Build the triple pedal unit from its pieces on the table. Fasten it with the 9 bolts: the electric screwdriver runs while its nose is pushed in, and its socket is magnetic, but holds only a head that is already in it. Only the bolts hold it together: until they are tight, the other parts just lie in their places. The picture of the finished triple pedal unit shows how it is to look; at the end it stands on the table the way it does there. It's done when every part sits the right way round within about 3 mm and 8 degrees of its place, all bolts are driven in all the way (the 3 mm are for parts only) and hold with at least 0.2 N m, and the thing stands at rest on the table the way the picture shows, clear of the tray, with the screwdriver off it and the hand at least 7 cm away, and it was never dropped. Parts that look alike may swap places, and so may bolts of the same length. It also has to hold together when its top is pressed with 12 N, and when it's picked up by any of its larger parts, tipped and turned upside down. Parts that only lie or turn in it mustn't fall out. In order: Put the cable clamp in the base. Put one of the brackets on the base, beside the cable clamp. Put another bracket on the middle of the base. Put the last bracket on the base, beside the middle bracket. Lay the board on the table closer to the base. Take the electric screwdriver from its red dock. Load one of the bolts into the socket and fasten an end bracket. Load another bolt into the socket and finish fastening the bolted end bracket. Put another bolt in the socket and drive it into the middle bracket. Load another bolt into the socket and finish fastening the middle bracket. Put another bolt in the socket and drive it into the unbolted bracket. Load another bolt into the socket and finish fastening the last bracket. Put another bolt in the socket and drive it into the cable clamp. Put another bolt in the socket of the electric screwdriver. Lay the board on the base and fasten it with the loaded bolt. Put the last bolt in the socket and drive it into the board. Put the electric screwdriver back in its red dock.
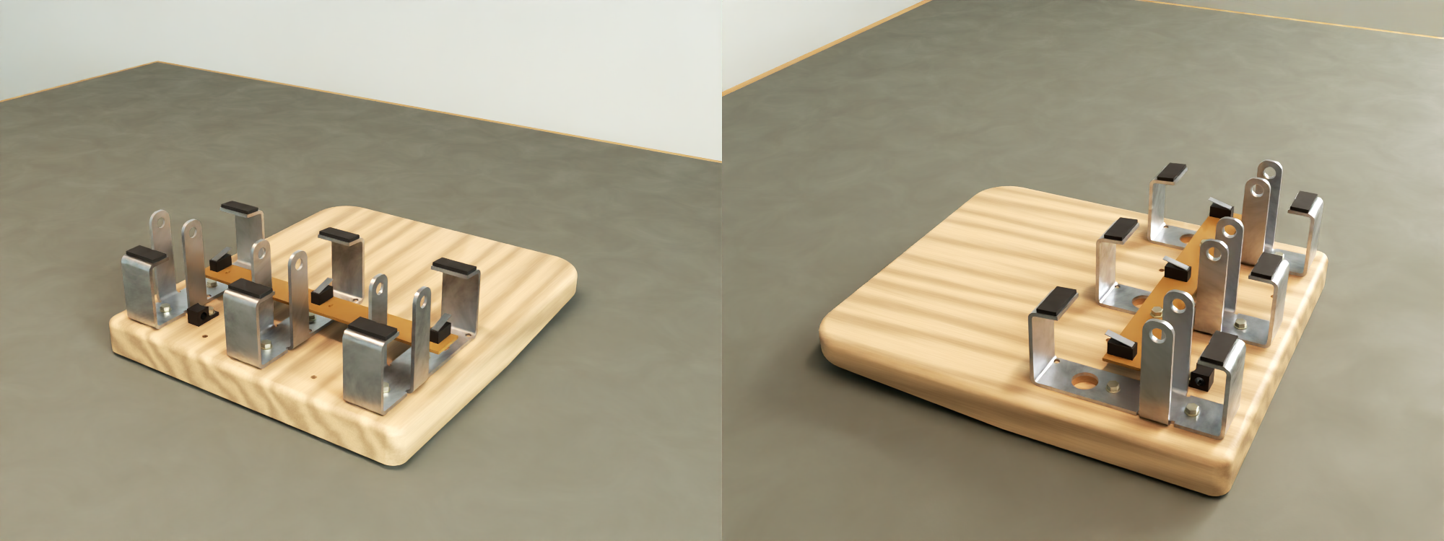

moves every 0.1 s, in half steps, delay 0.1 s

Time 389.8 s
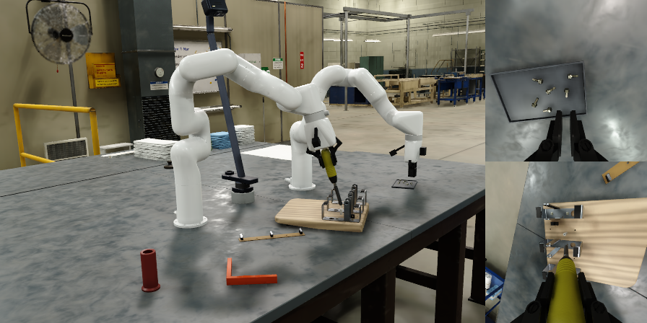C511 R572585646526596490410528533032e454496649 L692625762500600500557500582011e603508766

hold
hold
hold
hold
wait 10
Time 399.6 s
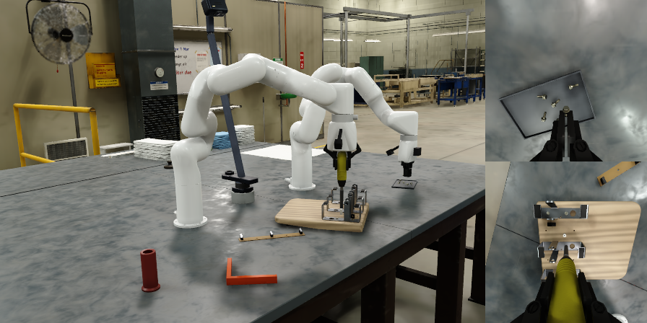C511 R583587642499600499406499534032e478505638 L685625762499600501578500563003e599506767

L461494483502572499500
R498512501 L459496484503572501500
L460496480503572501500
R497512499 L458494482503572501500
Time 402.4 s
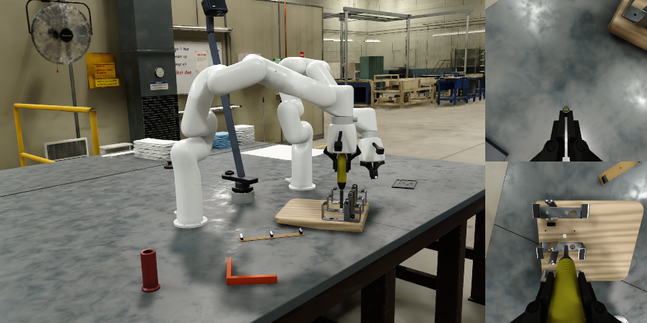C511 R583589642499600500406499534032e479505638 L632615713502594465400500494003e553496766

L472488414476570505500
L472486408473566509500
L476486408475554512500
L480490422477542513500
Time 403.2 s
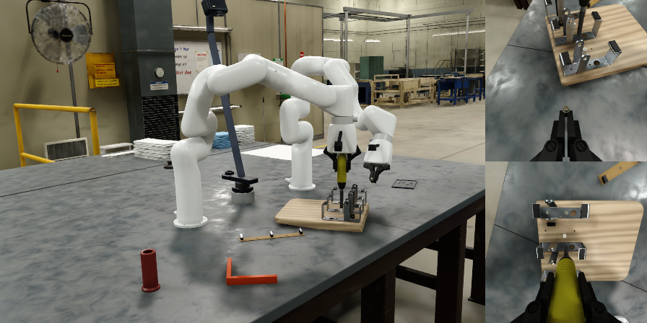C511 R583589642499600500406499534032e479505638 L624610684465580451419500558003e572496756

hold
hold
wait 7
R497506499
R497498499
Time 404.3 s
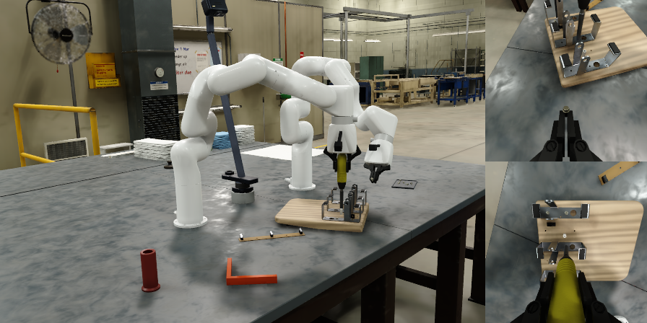C511 R583589642499600500406499534032e479505638 L624611684464579450419500558003e573497755

R497492499
R499486498
R500472500
R500458500
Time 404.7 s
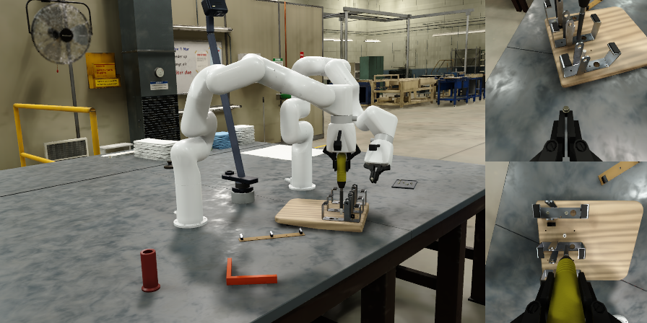C511 R582588642500600500406500534032e478505638 L624611684464579450419500558003e573497755

R501456502
R498462501
R500464500
R500470500
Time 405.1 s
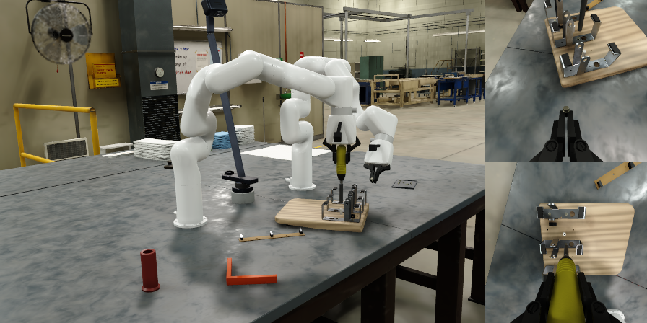C511 R582580642500600500406500535032e476504639 L624611684464579450419500558003e573497755

R498486501
hold
hold
hold
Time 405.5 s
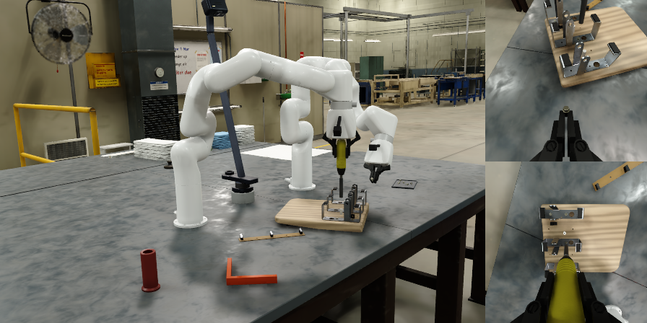C511 R582576642500600500406500534032e476504639 L624611684464579450419500558003e573497755

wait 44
R500496500
R500484500
R501468502502502499500
R506454509507506495500
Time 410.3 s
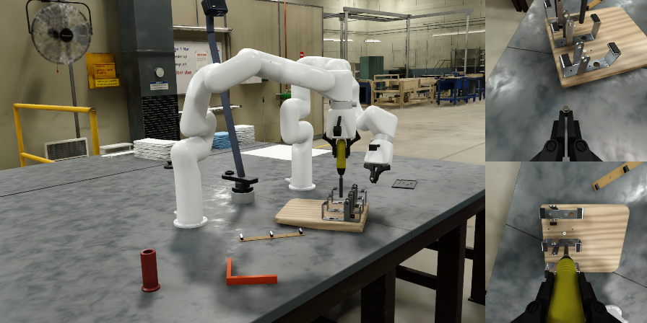C511 R582575642500600500406500535032e476504639 L624611684464579450419500558003e573497755

R509454518513510490500
R514474531523518482500
R522498543533524474500
R523512547535528469500
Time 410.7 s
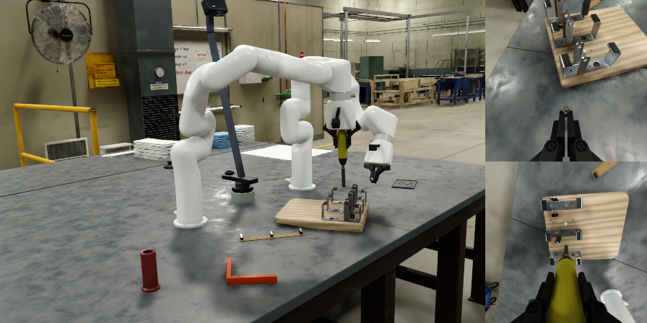C511 R584567646508599509409503542032e473502640 L624611684464579450419500558003e573497755

R523512547533528465500
R525508546531528464500
R524512544529528465500
R525518540523526467500
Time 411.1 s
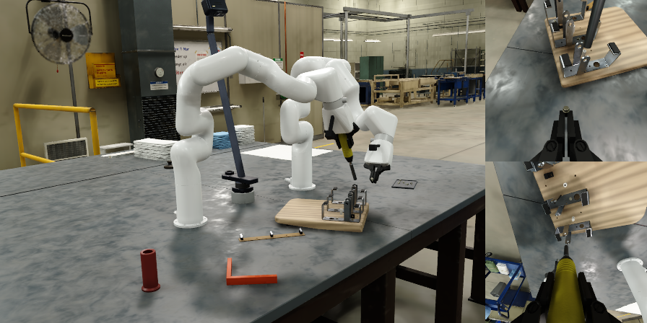C511 R589570656534590529421510560032e464499643 L624611684464579450419500558003e573497755

R526522539519522471500
R523526530512514482500
R519524516505506491500
R513514506
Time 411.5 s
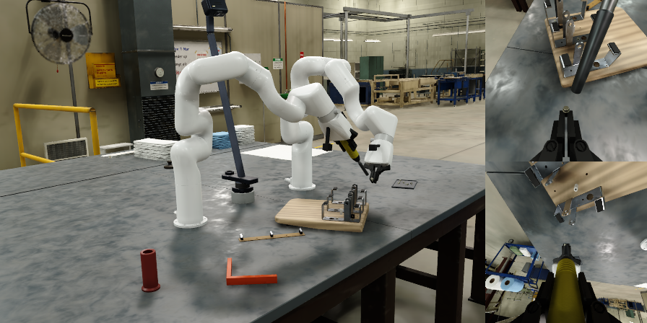C511 R594573663553577534433515573032e463498645 L624611684464579450419500558003e573497755

hold
hold
hold
hold
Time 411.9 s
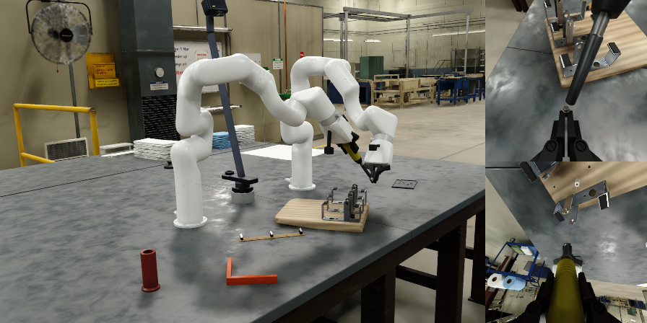C511 R596576665555576534434515574032e465499644 L624611684464579450419500558003e572497755

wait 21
L497498499
L496494500
L493492499
L492490497
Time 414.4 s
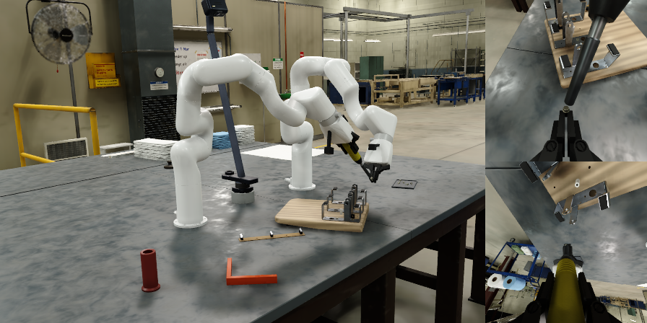C511 R596576664555576534434515574032e465499644 L623610684465579450419500558003e572497755

L494492496
L497492497
hold
L499496498
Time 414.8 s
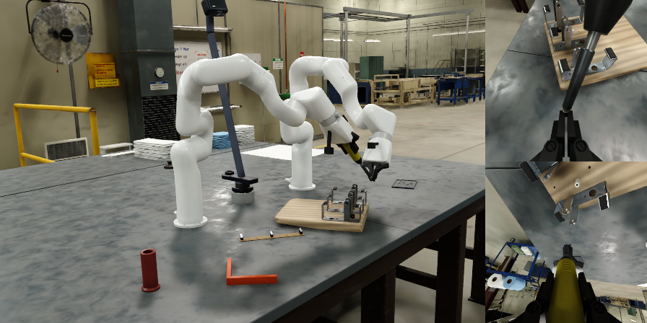C511 R596576664555576534434515574032e465499644 L622608683465579450419500558003e570496756

L497498499
hold
L496498500
L496498501500500500500
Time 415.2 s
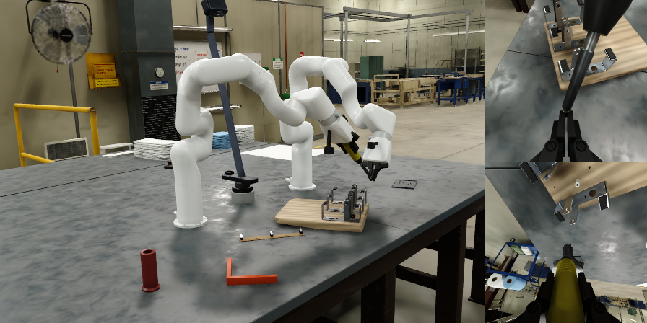C511 R596576664555576534434515574032e465499644 L622608683464579450419500558003e570496757

R500500500500502500500 L496500501
L496500501
L496500501499502498500
L501498502495506493500
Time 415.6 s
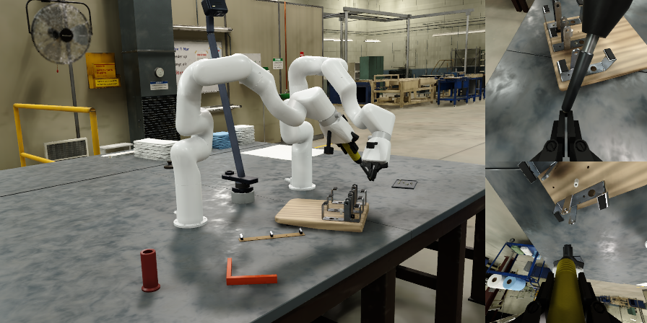C511 R596576665555576534434514574032e465499644 L621608683465579450419500558003e569496757

L502498499491512488500
L503498497488516486500
L502498495487518484500
L502498495486518482500
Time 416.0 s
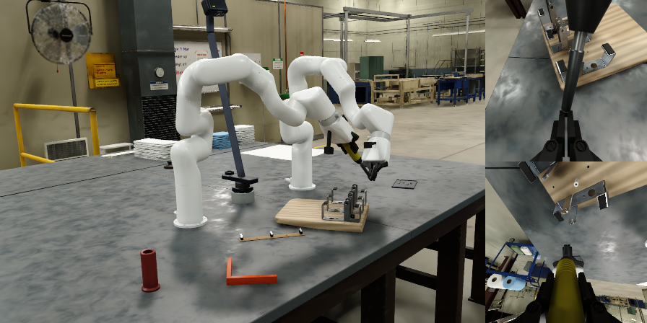C511 R596576665555576534434515574032e465499644 L622608683467579449423509563003e569496758

L502498495490514487500
R502498499
R502496499499500498500
R500498500
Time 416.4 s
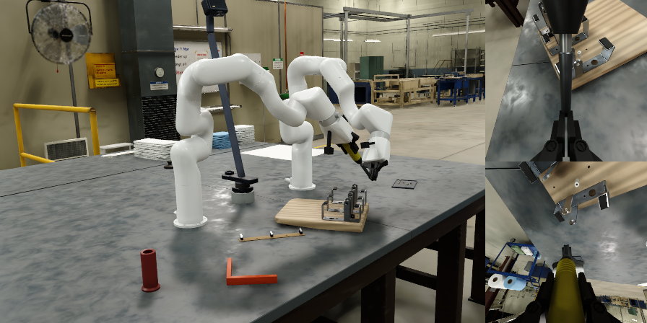C511 R596576665555576534434515574032e465499644 L622608682469579447431520569003e568496758

hold
hold
hold
hold
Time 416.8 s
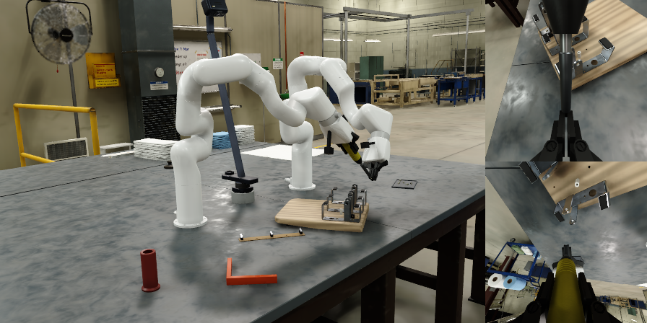C511 R596576665556576534434515574032e465499644 L622607682469579447431520569003e568496758

hold
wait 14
L500502500500500500514
L500502500500500500505
hold
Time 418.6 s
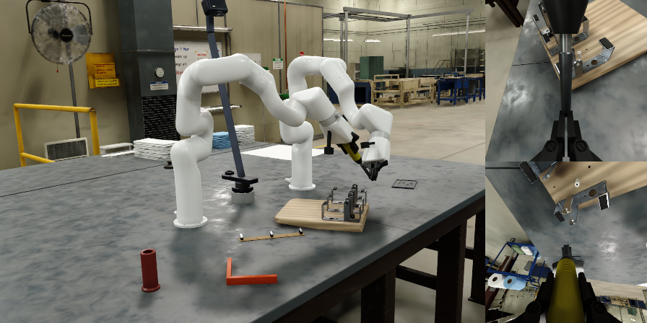C511 R596576665556576534434515574032e465499644 L622608682469579447431520569003e568496758

hold
L503500503
L510500509
L517502515
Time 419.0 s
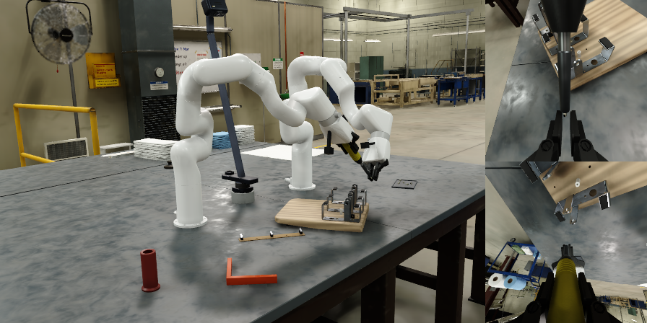C511 R596576664556576534434515574032e465499644 L622608682469579447431520569011e568496758

L517504515
L513504512
hold
hold
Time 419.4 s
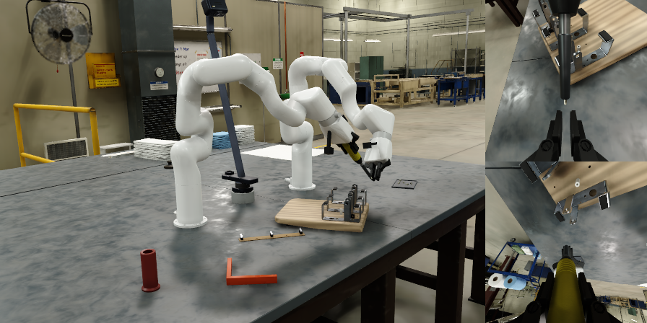C511 R596576664556576534434515574032e465499644 L625608685469579447431520569011e570496757

hold
hold
hold
hold
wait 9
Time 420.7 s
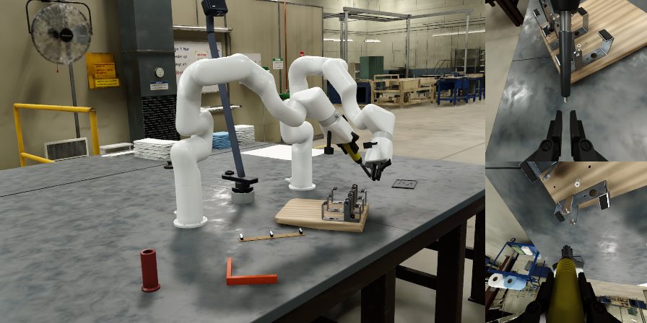C511 R596576664556576534434515574032e465499644 L626608685469579447431520569011e570496757

hold
hold
hold
hold
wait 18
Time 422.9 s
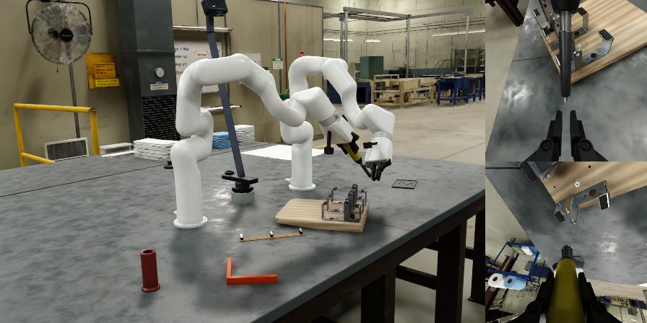C511 R596576664556576534434515574032e465499644 L626608685469579447431520569011e570496757

hold
R497494497 L502494506
R490486491496498501500 L509484518
R483478483491496506500 L522482534503494497500
R480478476485490510500 L536492552509488496500
R477480468477486513500 L547506569513484495500
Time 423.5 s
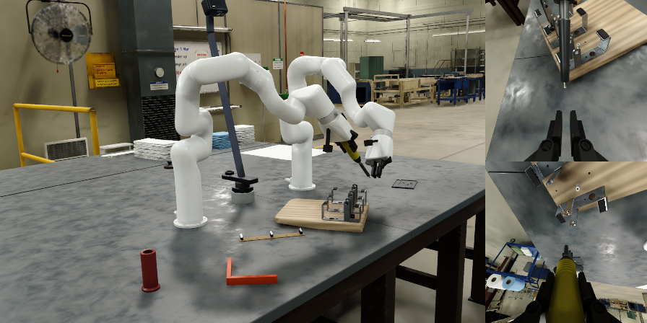C511 R594574663554578532433516572032e463498645 L628606689471579447430520568011e568496760

R475482460470484516500 L558514580517480493500
R474480461466482518500 L558522585519478493500
R473484459464482519500 L559522584519476493500
R472482457464480517500 L559522584520476492500
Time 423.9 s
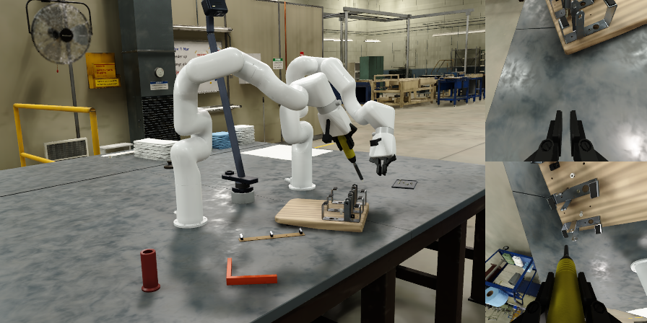C511 R589571655541589520423522560032e460498646 L639608705481586452422516560011e567496762

R472484457463480515500 L559520582521476494500
R475490458465482514500 L558522580521476494500
R480504465468484511500 L560522579520478496500
R486522471475488508500 L561524581520478496500
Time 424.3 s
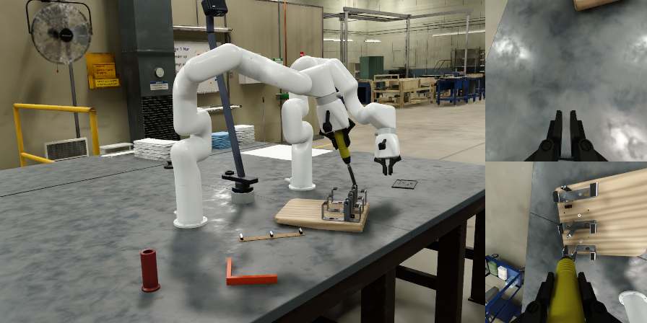C511 R583568647530596500414527543032e459497646 L651613722493593463413512547011e570496761

R495542483487492505500 L559524584520476496500
R501550493494496502500 L559522584521476498500
R503548497 L559522584522478500500
R506536498 L559522584522478500500
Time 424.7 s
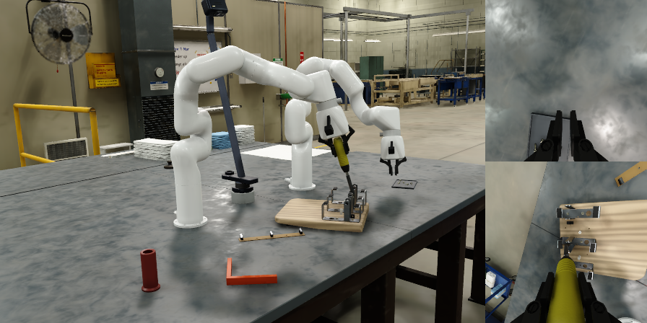C511 R582576642526596491410527534032e461498645 L664618740499597476406507533011e578497759

R506528498 L554524582520476501500
R504520500 L553520578520478501500
R504514500 L545518570518480501500e546518497
R504512499 L542516561516482502500
